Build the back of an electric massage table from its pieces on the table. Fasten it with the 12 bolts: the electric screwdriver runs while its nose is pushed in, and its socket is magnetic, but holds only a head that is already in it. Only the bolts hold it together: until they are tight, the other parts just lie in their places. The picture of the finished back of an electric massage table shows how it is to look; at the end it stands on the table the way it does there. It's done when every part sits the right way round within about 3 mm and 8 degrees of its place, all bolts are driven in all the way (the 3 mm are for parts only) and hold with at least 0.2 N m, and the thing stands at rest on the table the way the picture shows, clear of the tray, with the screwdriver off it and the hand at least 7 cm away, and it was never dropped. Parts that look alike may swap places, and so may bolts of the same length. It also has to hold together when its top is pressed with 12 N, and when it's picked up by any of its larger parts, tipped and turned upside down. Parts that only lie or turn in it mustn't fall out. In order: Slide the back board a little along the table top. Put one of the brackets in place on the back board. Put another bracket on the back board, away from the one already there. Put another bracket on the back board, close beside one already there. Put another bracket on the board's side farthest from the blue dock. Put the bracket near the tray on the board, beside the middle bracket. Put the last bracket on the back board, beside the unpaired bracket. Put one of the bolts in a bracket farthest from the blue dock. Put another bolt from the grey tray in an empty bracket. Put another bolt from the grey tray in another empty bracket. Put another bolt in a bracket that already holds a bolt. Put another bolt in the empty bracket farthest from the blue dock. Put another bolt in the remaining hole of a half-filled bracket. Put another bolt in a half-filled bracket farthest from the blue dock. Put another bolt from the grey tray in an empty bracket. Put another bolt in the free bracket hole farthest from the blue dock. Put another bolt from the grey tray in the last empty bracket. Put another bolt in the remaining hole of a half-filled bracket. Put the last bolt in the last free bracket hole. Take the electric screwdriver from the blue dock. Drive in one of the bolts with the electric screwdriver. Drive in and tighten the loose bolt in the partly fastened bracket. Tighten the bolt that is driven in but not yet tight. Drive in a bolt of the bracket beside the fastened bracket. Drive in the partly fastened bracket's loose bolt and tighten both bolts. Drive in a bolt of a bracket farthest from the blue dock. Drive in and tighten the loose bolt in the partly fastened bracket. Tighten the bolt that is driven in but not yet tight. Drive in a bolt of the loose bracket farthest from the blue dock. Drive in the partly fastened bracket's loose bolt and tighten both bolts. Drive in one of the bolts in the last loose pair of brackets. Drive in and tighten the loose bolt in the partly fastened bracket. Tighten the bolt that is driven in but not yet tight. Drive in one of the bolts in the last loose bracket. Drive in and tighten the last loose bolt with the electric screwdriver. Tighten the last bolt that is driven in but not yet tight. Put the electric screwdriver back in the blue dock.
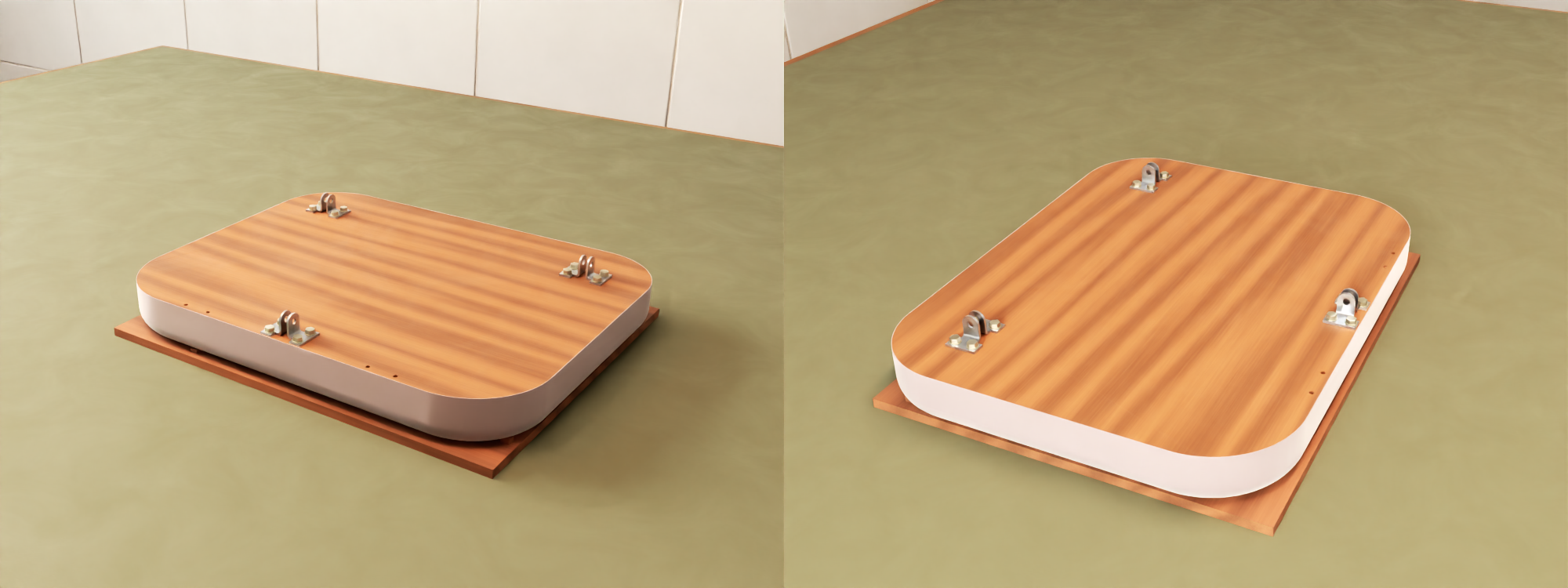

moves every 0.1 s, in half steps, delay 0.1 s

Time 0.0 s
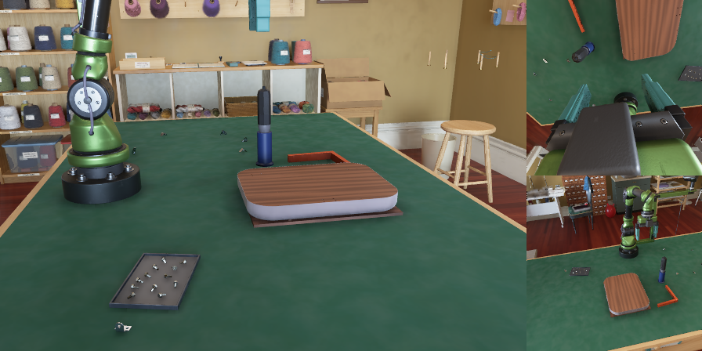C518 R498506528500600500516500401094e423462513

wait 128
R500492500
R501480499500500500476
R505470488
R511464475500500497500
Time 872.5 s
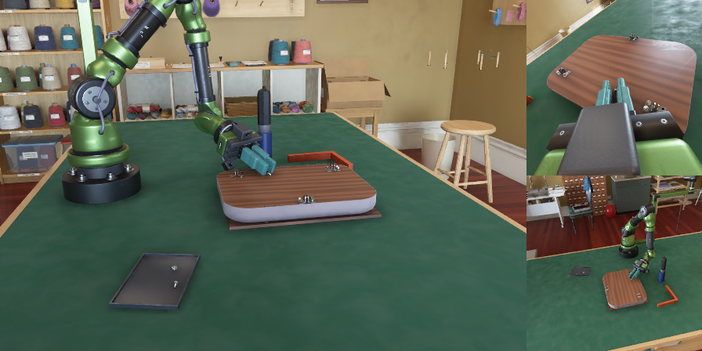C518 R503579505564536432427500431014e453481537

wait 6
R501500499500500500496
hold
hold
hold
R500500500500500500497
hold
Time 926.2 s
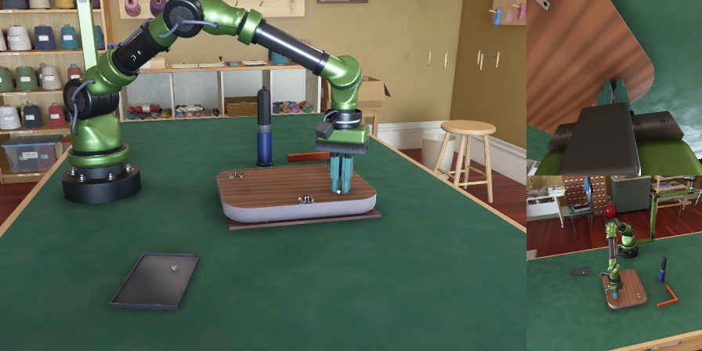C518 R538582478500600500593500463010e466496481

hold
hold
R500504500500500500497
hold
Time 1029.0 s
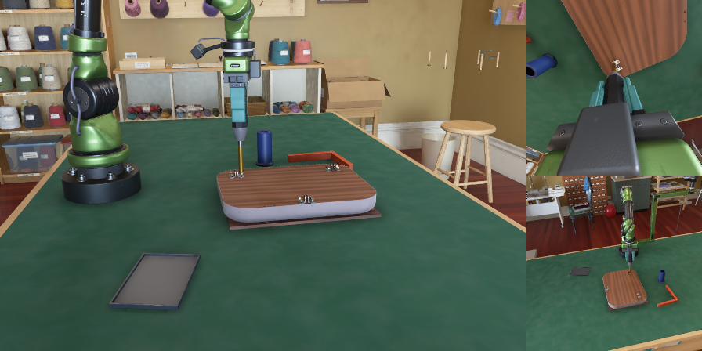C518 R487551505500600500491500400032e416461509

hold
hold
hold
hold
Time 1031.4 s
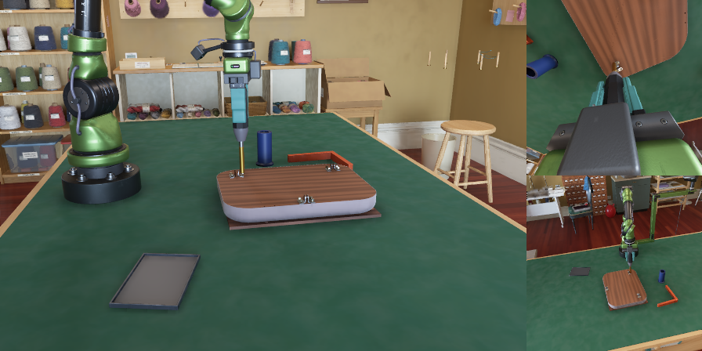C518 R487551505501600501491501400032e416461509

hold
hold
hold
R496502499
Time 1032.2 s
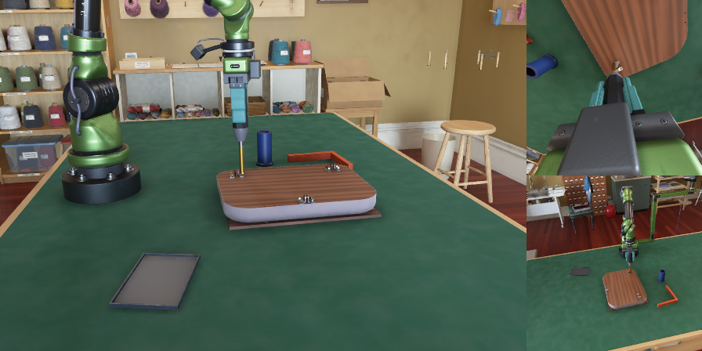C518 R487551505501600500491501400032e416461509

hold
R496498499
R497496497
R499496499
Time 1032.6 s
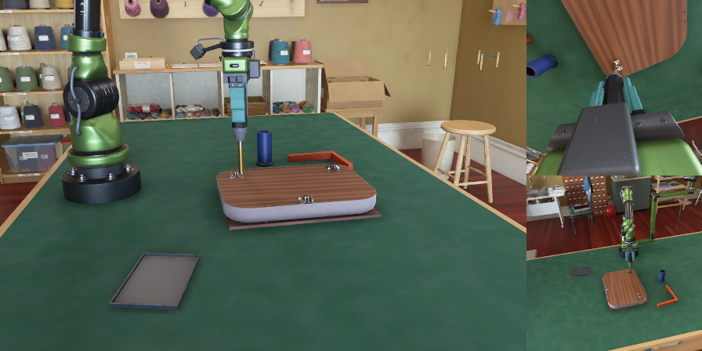C518 R487551505500600500491500400032e416461509

R501494501
R502492504
R502492507
R500496508
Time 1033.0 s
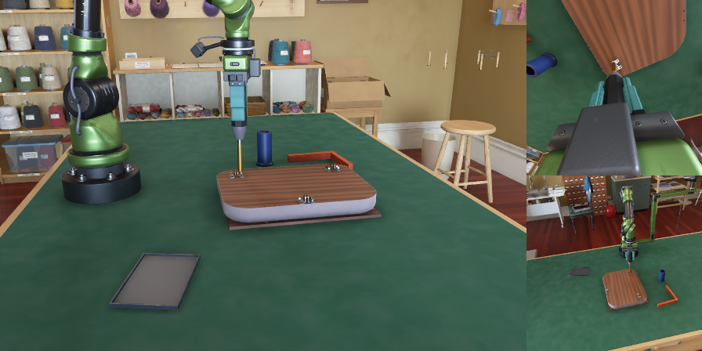C518 R487550506500600500491500400032e416461509

R501498511
R499498513
R499498510
hold
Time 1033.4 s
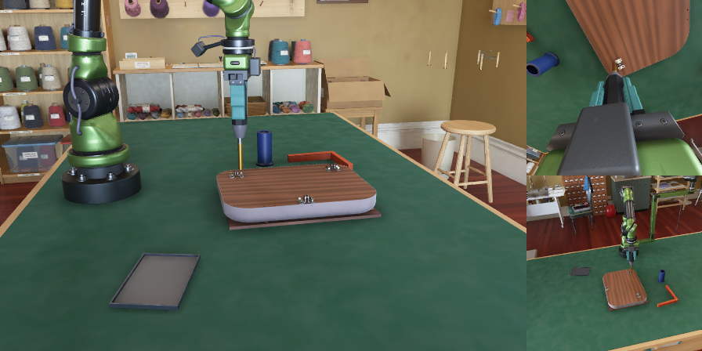C518 R487550508500600500491500400032e416461509

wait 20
R500498497
R500498492
R499500489
R499500489
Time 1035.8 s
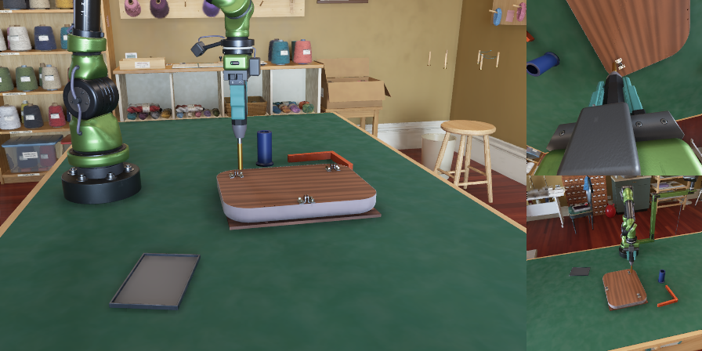C518 R487550507500600500491500400032e416461509

R501500490
R501498493
hold
hold
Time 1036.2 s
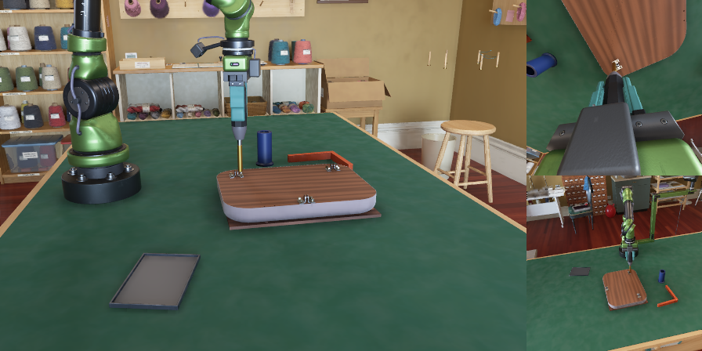C518 R487550505500600500491500400032e416461509

hold
R499500499
R500502500
hold
R500500500
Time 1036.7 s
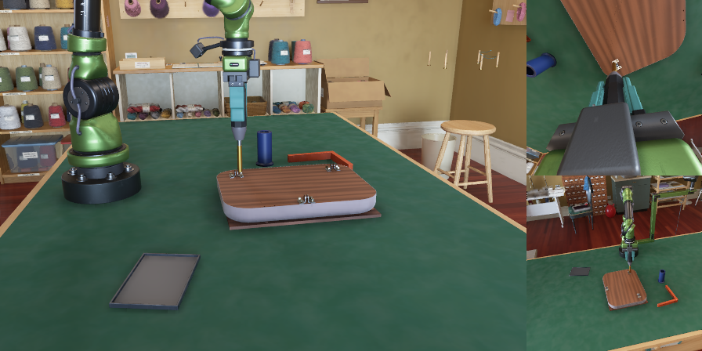C518 R487550505500600500491500400032e416461509

R500500500
hold
hold
hold
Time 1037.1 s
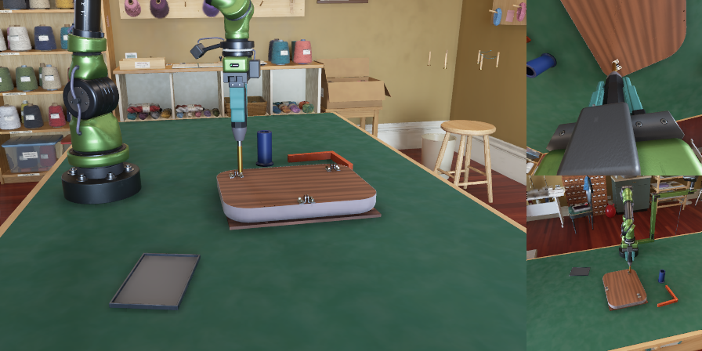C518 R487551505500600500491500400032e416461509

R499502499
hold
hold
hold
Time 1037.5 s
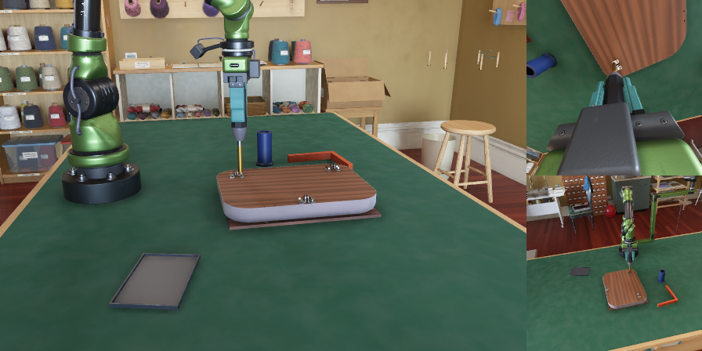C518 R487551505500600500491500400032e416461509

hold
hold
hold
hold
R500500500
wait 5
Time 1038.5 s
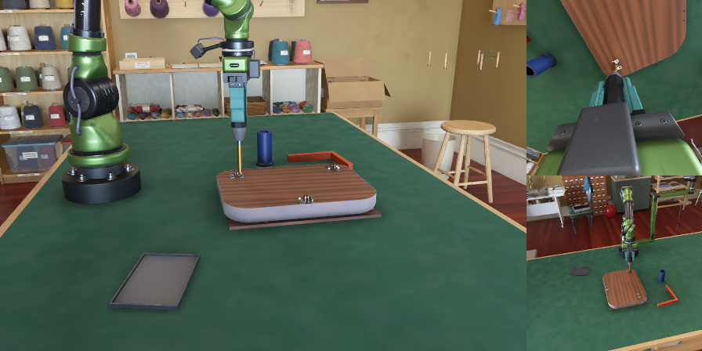C518 R487551505500600500491500400032e416461509

hold
R500498500
hold
R499496501
R499494501
R500494506
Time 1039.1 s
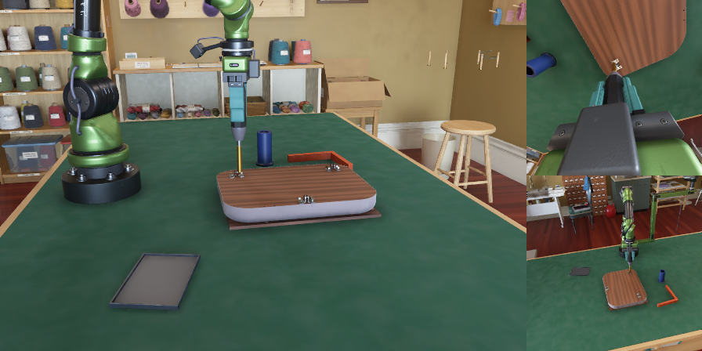C518 R486550505500600500491500400032e416461509

R501494511
R499496513
R501498511
R499498510
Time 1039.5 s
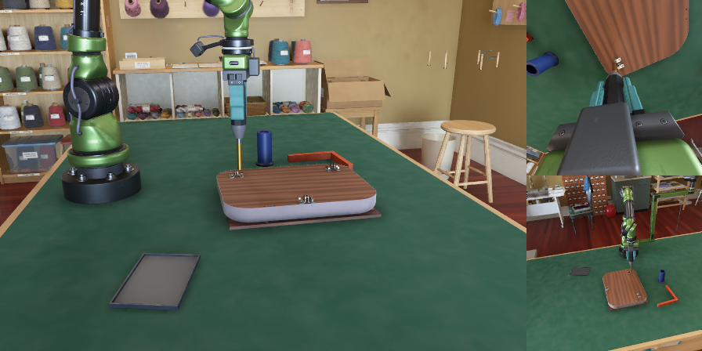C518 R486550507500600500491500400032e415461509

R500498506
hold
hold
hold
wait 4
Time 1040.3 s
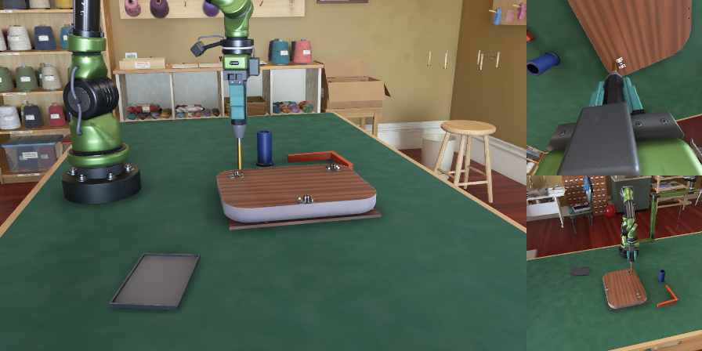C518 R486550508500600500491500400032e415461509

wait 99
R501496501
R503492500
R508490500
R514492496
R517494496
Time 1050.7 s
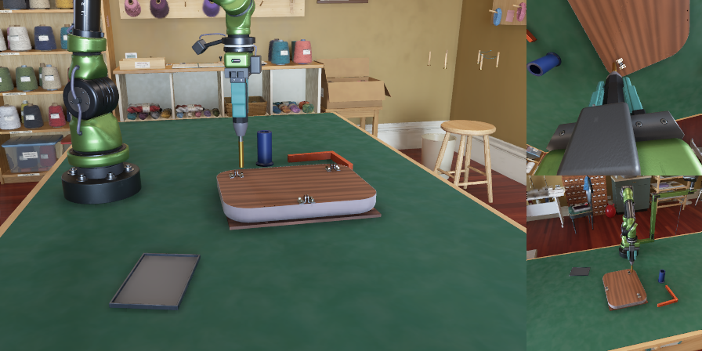C518 R488548508500600500491500400032e417461509

R518496498
R514498499
R511498499
R508496500
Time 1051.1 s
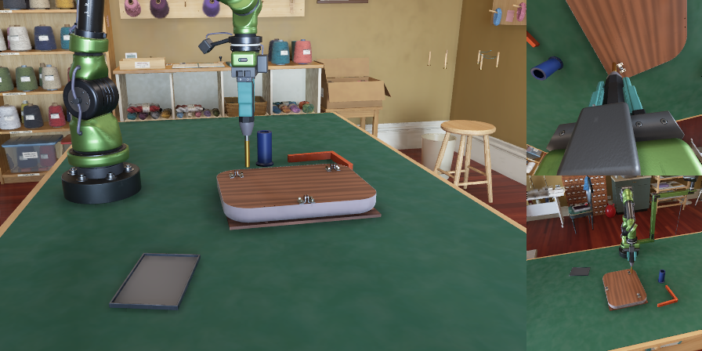C518 R491548508500600500491500400032e419461508

R503498500
hold
hold
hold
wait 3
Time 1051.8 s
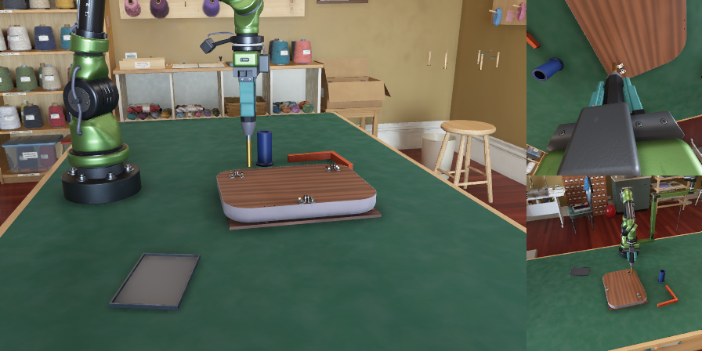C518 R492548508500600500491500400032e420461508

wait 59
R499500499
R496500499
R491500495
R487500494
R485502492
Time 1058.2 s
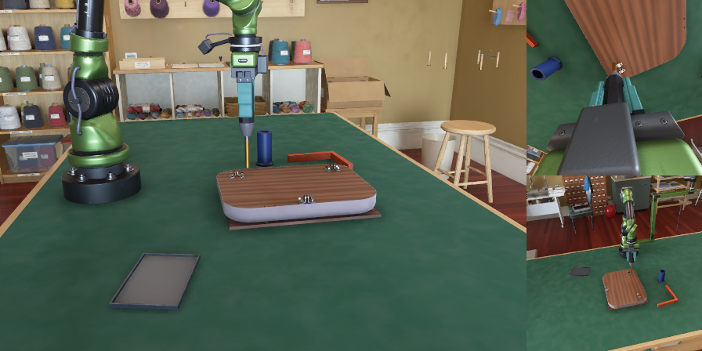C518 R490549507500600500491500400032e418461508

R485502492
R487502494
R491500498
R496500499
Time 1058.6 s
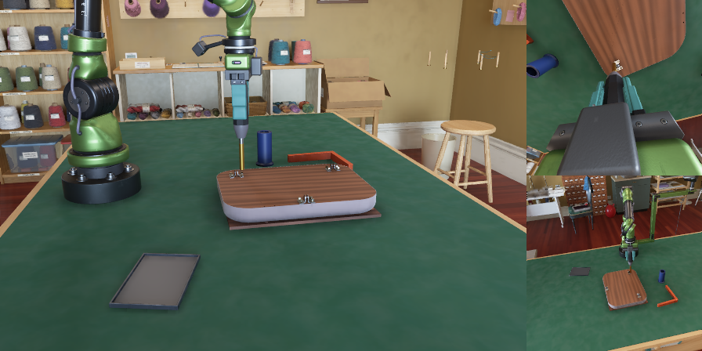C518 R487549505500600500491500400032e416461509

R499500499
R500502500
R501504501
hold
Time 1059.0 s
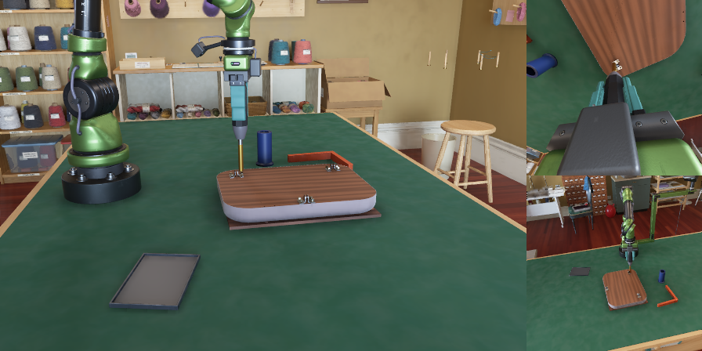C518 R487550505500600500491500400032e416461509

R501500501
R500500500
hold
R499500499
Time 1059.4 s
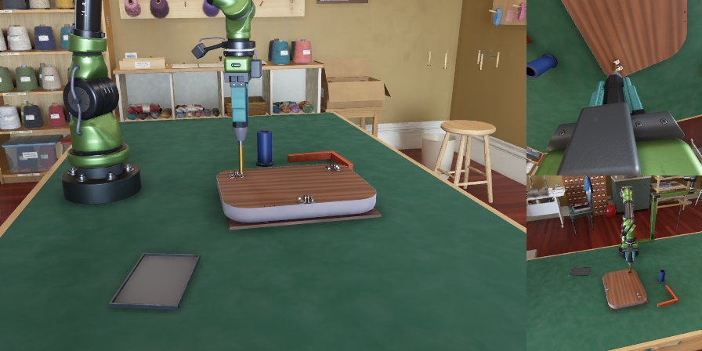C518 R487551506500600500491500400032e417461509

R500500500
R501500499
R501502499
hold
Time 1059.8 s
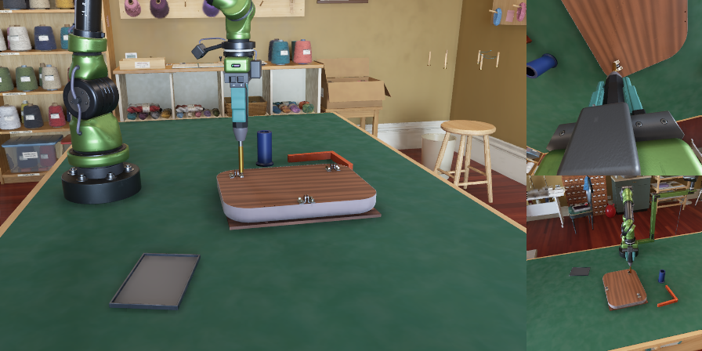C518 R487551505500600500491500400032e417461508

R499502499
hold
hold
hold
